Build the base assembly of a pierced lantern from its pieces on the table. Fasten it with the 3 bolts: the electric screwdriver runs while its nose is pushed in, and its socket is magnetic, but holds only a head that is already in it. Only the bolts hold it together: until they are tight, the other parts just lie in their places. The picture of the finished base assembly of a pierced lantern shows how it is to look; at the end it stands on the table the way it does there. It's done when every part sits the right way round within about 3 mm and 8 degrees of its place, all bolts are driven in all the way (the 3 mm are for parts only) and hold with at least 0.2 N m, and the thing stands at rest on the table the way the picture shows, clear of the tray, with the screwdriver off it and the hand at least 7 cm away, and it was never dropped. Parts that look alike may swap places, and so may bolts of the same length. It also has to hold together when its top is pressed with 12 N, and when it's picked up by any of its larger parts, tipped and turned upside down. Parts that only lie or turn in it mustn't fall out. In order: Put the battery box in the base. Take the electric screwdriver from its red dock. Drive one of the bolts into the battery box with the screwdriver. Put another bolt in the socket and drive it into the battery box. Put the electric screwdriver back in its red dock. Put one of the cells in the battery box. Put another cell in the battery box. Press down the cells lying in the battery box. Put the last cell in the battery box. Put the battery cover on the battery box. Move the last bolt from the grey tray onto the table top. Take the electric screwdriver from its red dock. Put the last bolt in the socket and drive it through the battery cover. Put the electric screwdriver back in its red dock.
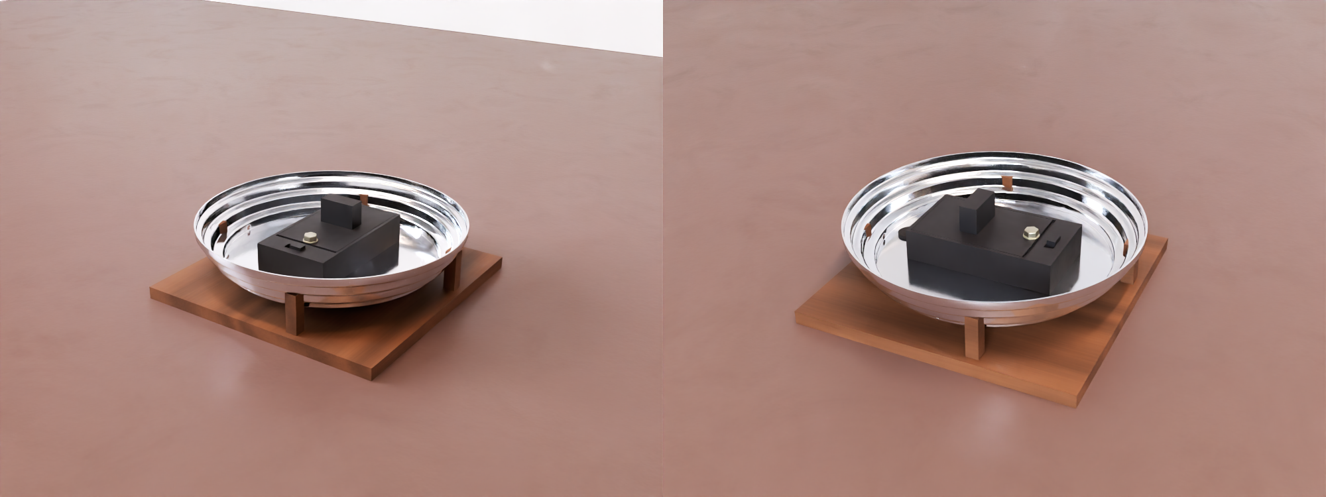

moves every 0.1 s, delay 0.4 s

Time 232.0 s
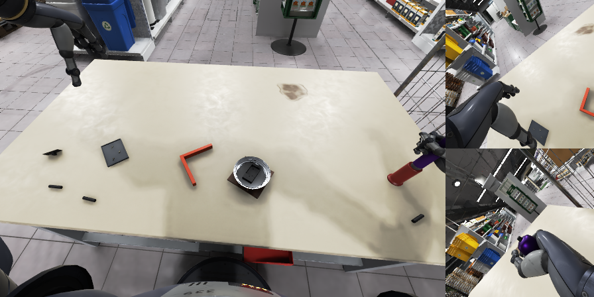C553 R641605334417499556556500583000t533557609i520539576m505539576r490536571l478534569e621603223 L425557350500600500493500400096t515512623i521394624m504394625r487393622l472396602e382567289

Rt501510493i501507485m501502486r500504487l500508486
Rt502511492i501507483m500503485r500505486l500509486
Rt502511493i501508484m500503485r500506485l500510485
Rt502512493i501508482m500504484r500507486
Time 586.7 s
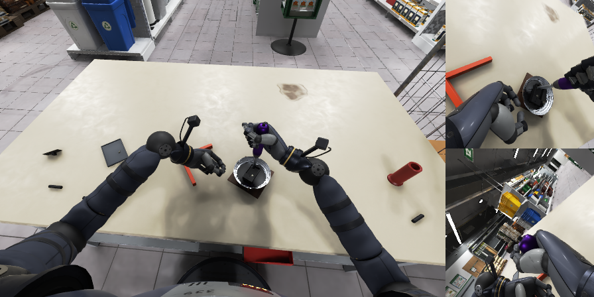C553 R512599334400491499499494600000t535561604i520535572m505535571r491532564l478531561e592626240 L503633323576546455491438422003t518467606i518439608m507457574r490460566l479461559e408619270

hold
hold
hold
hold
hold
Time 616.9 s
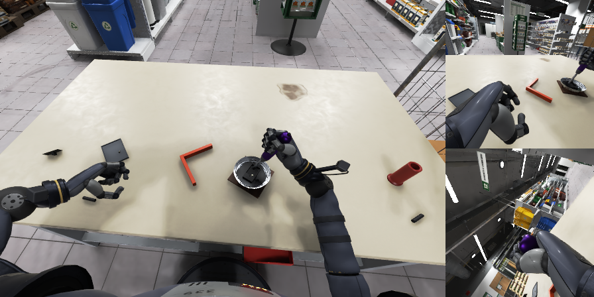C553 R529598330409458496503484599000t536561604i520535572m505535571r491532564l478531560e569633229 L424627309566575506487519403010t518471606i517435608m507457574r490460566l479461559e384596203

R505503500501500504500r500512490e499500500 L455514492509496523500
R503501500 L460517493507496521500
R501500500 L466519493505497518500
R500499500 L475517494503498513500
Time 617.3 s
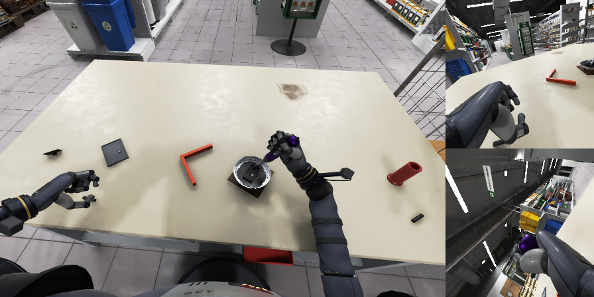C553 R534598328414448495505481598000t536561604i520535572m505535571r491532564l478531560e566634229 L402631305542587525486534407010t518471606i517435608m507457574r490460566l479461559e392598193

R500497500i501510482 L484513497501499508500
R501494499 L493508499500500504500
R503490499
R508485499
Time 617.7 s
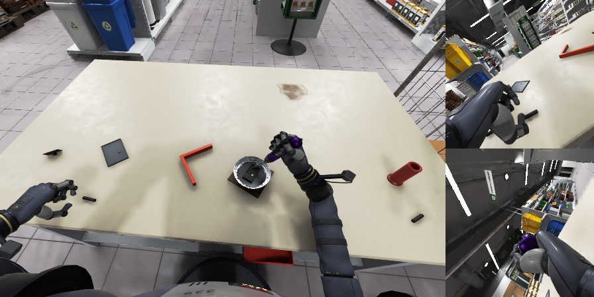C553 R535598328416446494506481598000t536561604i520535572m505535571r491532564l478531560e567634229 L386638303517592535480538410010t518471606i517435608m507457574r490460566l479461559e396600190

R513481499500502499500r499511490
R521478500498504497500
R529477500497505496500
R538476501497506495500
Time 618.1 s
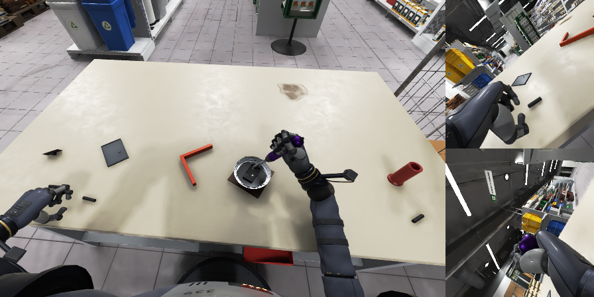C553 R536595328416446494506481598000t535561604i519535572m505535571r491532564l478531560e568634228 L382641302509593536478537410010t518471606i517435608m507457574r490460566l479461559e398601190

R544477502497507495500
R548480503497508494500
R549484502496509494500e536485493
R549484502496509494500
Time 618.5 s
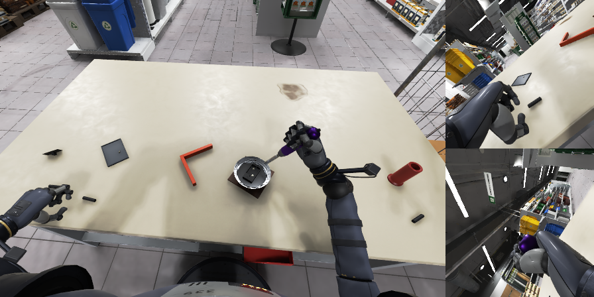C553 R547586328414450501511484598000t535561604i519535572m505535571r491532564l478531560e579631226 L382641302509593536478537410010t518471606i517435608m507457574r490460566l479461559e398601190

R549483503496508494500l499511490
R549485503497508494500
R550488503497509494500i502510483
R551489503496509494500e528479494
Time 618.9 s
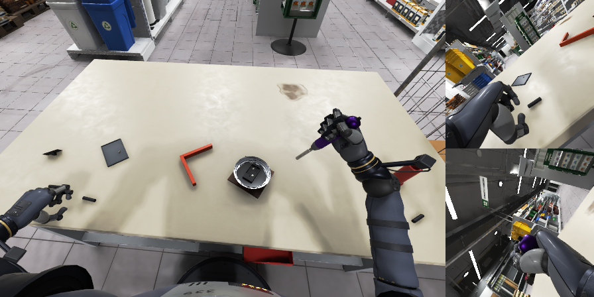C553 R568579329410458515522488597000t535561604i519535572m505535571r491532564l478531560e594625224 L382641302509593536478537410010t518471606i517435608m507457574r490460566l479461559e398601190

R551490502496509493500l499511489
R552492501496509493500
R553494502496508494500
R552497503496508494500
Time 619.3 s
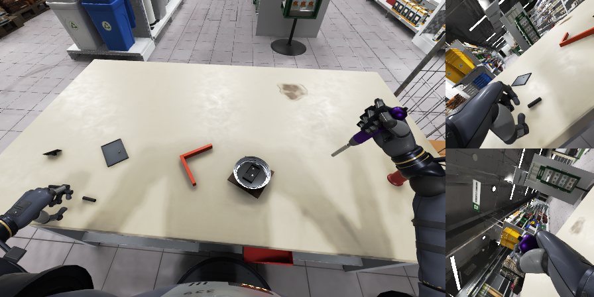C553 R590573331410467528533491594000t535561604i520535572m505535571r491532564l478531561e606617222 L382641302509593536478537410010t518471606i517435608m507457574r490460566l479461559e398601190

R550501503496509494500e518482501
R547506502496508494500r499511490
R543509502496507494500
R536511502497506495500
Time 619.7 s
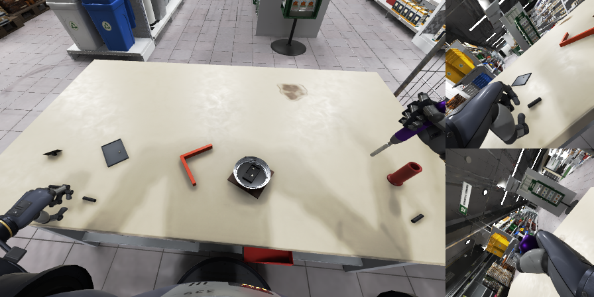C553 R613571332412478541544493590000t535561604i520535572m505535571r491532564l478531561e615610222 L382642302509593536478537410010t518471606i517435608m507457574r490460566l479461559e398601190

R528512502498505496500
R518511501499503497500
R509509500499502498500
R503505500
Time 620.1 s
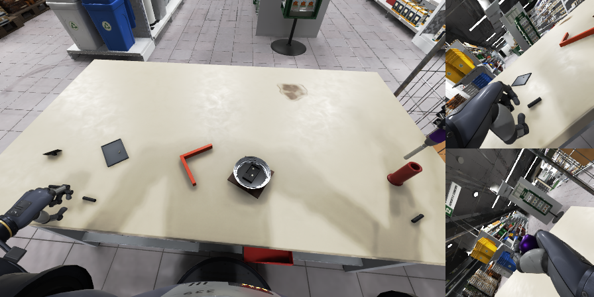C553 R634574334416487552553494585000t535561604i520535572m505535571r491532564l478531561e620604224 L382641302509593536478537410010t518471606i517435608m507457574r490460566l479461559e398601190

hold
hold
R499499500499500499500m500508484
R500499500
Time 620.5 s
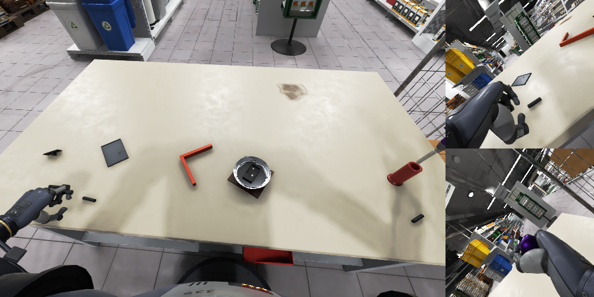C553 R640579334417490555556493582000t535561604i520535572m505535571r491532564l478531561e620604225 L382641302509593536478537410010t518471606i517435608m507457574r490460566l479461559e398601190

hold
hold
hold
hold
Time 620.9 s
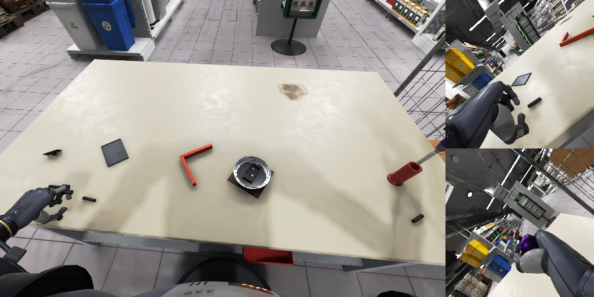C553 R641579334418491556556493582000t535561604i520535572m505535571r491532564l478531561e620604225 L382641302509593536478537410010t518471606i517435608m507457574r490460566l479461559e398601190

Rl500511488
hold
hold
hold
hold
hold
Rl499511489
hold
hold
Rm501508483
hold
hold
hold
hold
hold
hold
Ri502510482
hold
hold
hold
hold
Rm500508483
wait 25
Ri502510483
hold
hold
hold
hold
hold
hold
Rr499511489
hold
hold
hold
hold
Rr499511490
hold
Ri501510483
hold
hold
hold
hold
hold
hold
hold
hold
hold
Ri502510483
hold
Rr500512490
R499499499
R498499499
R498501499
R498503499
R498507498l500512490
R498511498
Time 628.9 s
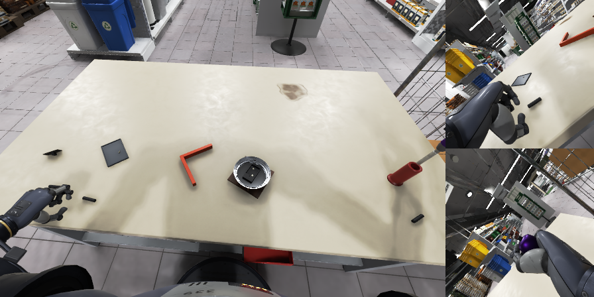C553 R641579334418491556556493582000t535561604i520535572m505535571r491532564l478531560e620604225 L382641302509593536478537410010t518471606i517435608m507457574r490460566l479461559e398601190

R499515499e497504499
R500519501r499511490
R500524501l499511489
R500524500
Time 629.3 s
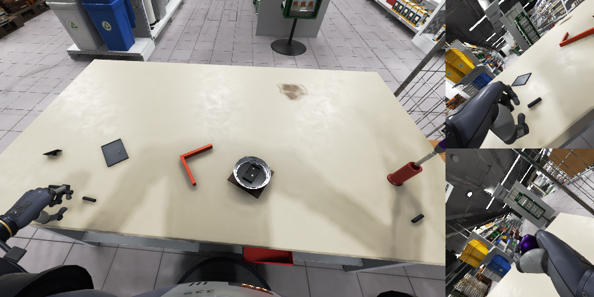C553 R640582334418491556557493582000t535561604i520535572m505535571r491532564l478531561e618606225 L382641302509593536478537410010t518471606i517435608m507457574r490460566l479461559e398601190

R499522499
R499517499
R499511499
R499506500
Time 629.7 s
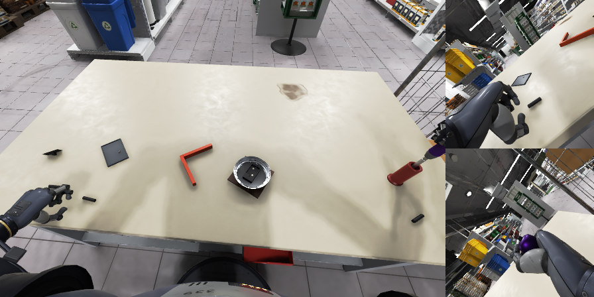C553 R640590334418491556557493582000t535561604i520535572m505535571r491532564l479532561e617608226 L382641302509593536478537410010t518471606i517435608m507457574r490460566l479461559e398601190

R499502500
R500500500499500499500
R500499499
hold
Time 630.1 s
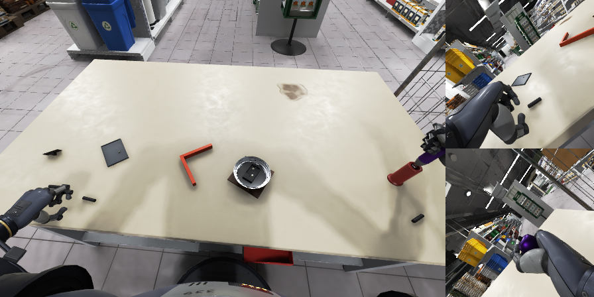C553 R640598333418491556556493582000t535561604i520535572m505535571r491532564l478531561e614611227 L382641302509593536478537410010t518471606i517435608m507457574r490460566l479461559e398601190

hold
Rr499511490
hold
R499500500
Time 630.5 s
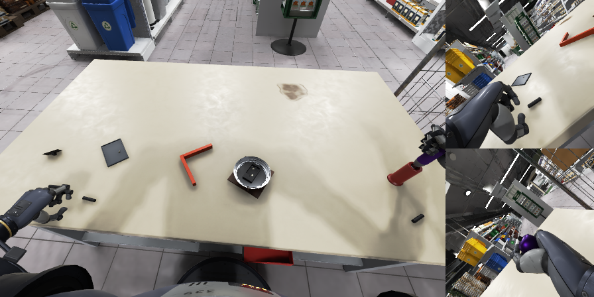C553 R640599333418491556556494582000t535561604i520535572m505535571r491532564l478531561e614611227 L382641302509593536478537410010t518471606i517435608m507457574r490460566l479461559e398601190

R499501500l499510488
R500503500
R500504500
R500505500l499511489
R500505500
R500505500
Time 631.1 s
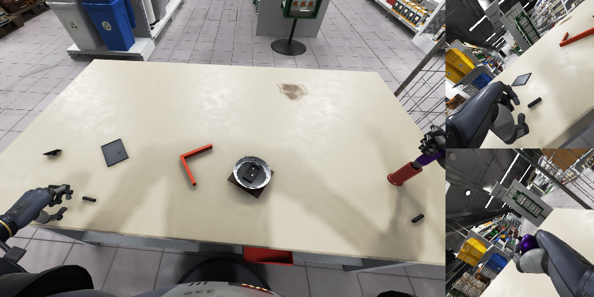C553 R640599333418491556556494582000t535561604i520535572m505535571r491532564l478531560e613611227 L382641302509593536478537410010t518471606i517435608m507457574r490460566l479461559e398601190

R500505500
R499505500
R499504500
R499499500
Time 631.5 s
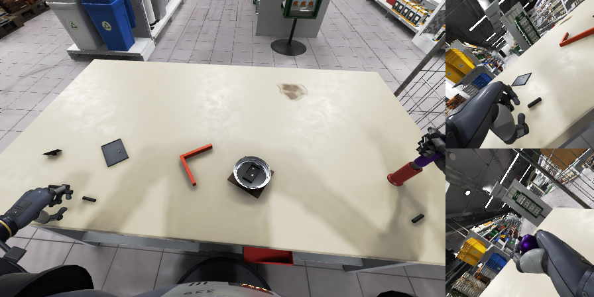C553 R640602334418492556557494582000t535561604i520535572m505535571r491532564l478531560e613612228 L382641302509593536478537410010t518471606i517435608m507457574r490460566l479461559e398601190

hold
Ri502510482
hold
hold
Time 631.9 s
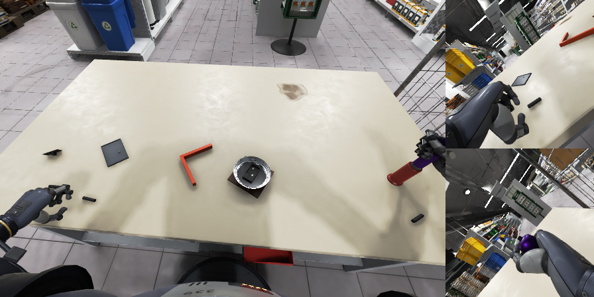C553 R640603333417492556556493582000t535561604i520535572m505535571r491532564l478531560e613612228 L382641302509593536478537410010t518471606i517435608m507457574r490460566l479461559e398601190

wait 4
Rt499502499i500503496m500503495r499505496l499506494
Rt499494507i500500511m500501501r499504498
Rt498472519i501512539m500511529r499502515l500502503
R499500501t485444520i503544553m499536548r498525548l499508528
Rt482441511i502564541m498567547r496558556l497536546
Rt486458501i500552515r498571539l496567536
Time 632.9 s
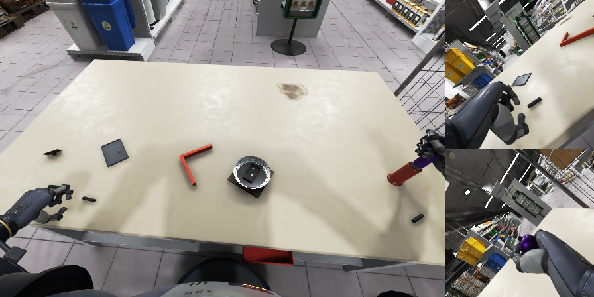C553 R640603333417492556556494582000t535561604i520535572m505535571r491532564l477531561e613612228 L382641302509593536478537410010t518471606i517435608m507457574r490460566l479461559e398601190

Rt491478496i499529498m500531506l496565512
Rt496490497i499513496m500514499l497535496
Ri500508498r500508498l500513494
Rr500503499l500505498
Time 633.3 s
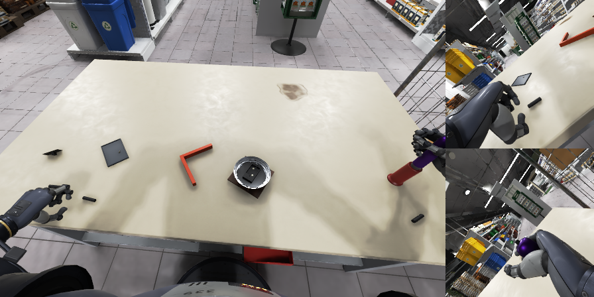C553 R640603334418492556557494582045t524511627i522574627m504567620r489553611l476538590e613612228 L382641302509593536478537410010t518471606i517435608m507457574r490460566l479461559e398601190

hold
hold
hold
hold
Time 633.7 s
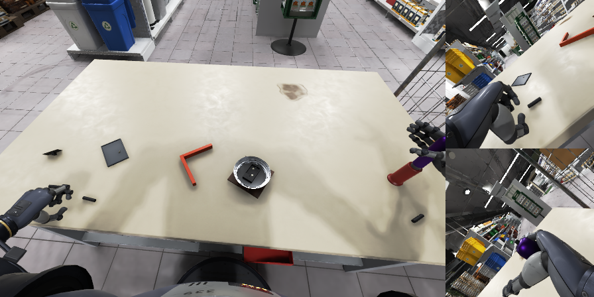C553 R640603334418492556556494582096t516489623i521605624m504605625r488605622l472601604e613612228 L382641302509593536478537410010t518471606i517435608m507457574r490460566l479461559e398601190

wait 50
R499499500501500501500
L502502502497500501500
R499500501 L504504505493500501500
L507506509489500502500
L511508512485500503500
L513512513483500504500
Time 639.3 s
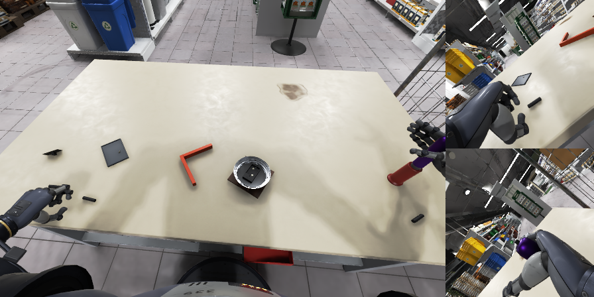C553 R640603333418491556557493582096t515488623i521606624m504606625r488607622l472604602e612612228 L382641302509593536478537410010t518471606i517435608m507457574r490460566l479461559e397600191

L513514512484500504500
L510514510487500504500
L506512506491500503500
L503509503495500501500
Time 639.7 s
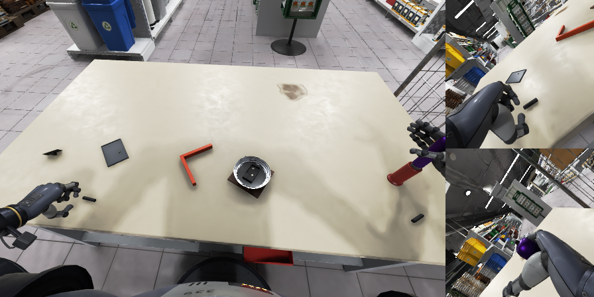C553 R640603334418491556557493582096t515488623i521606624m504606625r488607622l472604602e612612229 L386645306505598518477518405010t518471606i517435608m507457574r490460566l479461559e386595199

L501506501
L500503500
hold
hold
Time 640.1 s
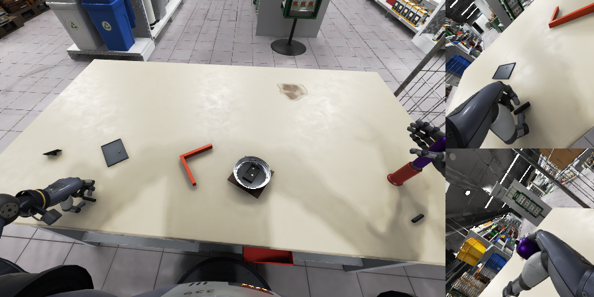C553 R640603334418491556557493582096t515488623i521606624m504606625r488607622l472604602e612612228 L389651308500600500476500403010t518471606i517435608m507457574r490460566l479461559e381595207

hold
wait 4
L500502500
L500504500
L500504500
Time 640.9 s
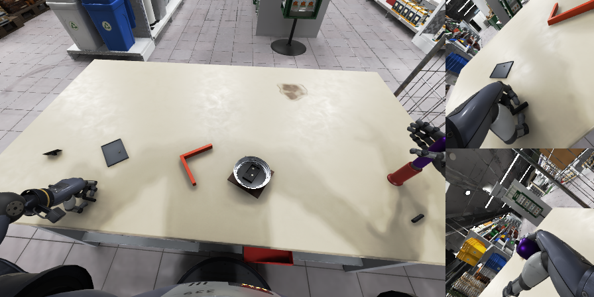C553 R640603334418491556557493582096t515488623i521606624m504606625r488607622l472604602e612612229 L389652308501600500476500403010t518471606i517435608m507457574r490460566l479461559e381595207

hold
hold
L500503499
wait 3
Lt499500500
hold
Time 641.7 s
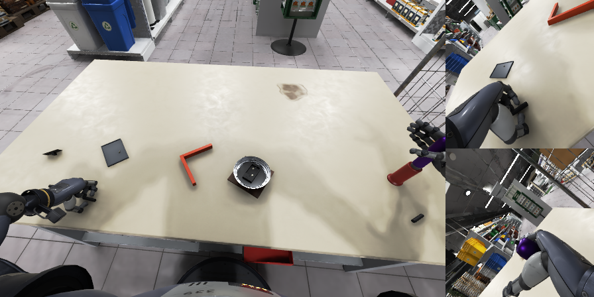C553 R640603334418491556557493582096t515488623i521606624m504606625r488607622l472604602e612612229 L389652309501600500476500403009t517471606i518436607m507457574r490460566l479461559e381595207

hold
Li500499502
Lt500500501
hold
hold
hold
hold
Li499499502
hold
hold
Lt501500500
hold
Li499498501
hold
Lt500500499
hold
Li499498502
hold
Lt500500501
hold
hold
hold
hold
hold
hold
Lt499501500
hold
hold
hold
hold
Li499497503
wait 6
Li499497502
L500503500
Lt501499500i500499501
L500502501
Li500501500
Lt500497499i500503499m500500499r500500499l500500499
L500502501t500496499i500504499m500500497r500500497l500500497
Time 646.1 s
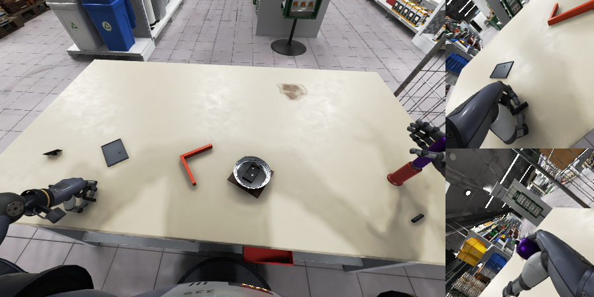C553 R640603334418491556556493582096t515488623i521606624m504606625r488607622l472604602e612612229 L389652309501600500476500403010t517471606i518436608m507457574r490460566l479461559e381595207

Ll501500497
L500501501t500498499i500503499m500500497r500500497
Li500502500m500500497r500500497l501499498
Lt500499500i500502500m500500497l500500498
